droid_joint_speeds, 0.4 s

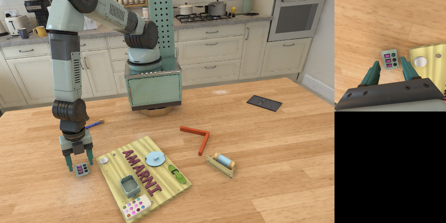R joints 32 55 -2 109 -16 11 -40, 386 -306 41, 5 -13 -99, -39 91 -14, 57. Camera 945 -31 575, -84 8 -54, 13 99 -7

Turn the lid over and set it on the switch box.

[-0.03, 0.11, -0.03, -0.06, 0.00, -0.06, 0.03, 0.39]
